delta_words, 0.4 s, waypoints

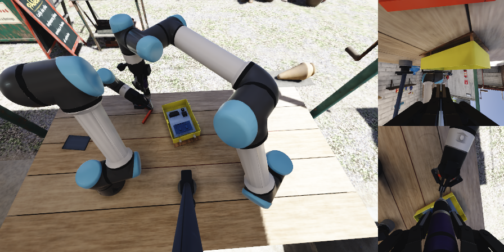R -227 522 537, 0 100 0, 17 0 98, 44. L -248 709 547, 83 35 -43, 45 0 89, 1. Camera 847, 0 87 50, 100 0 0

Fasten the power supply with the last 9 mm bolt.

R away 1 cw 26 close 9 L up 1 tipaway 0 close 1
